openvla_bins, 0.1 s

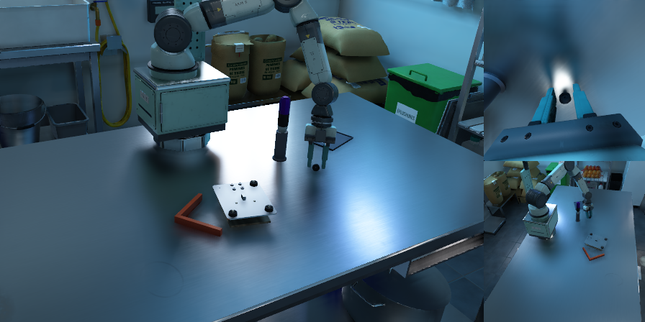R 239 8 1595, -9 97 22, 99 11 -10, 34. Camera 749, 6 -88 -46

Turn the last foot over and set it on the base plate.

128 129 129 128 128 128 92
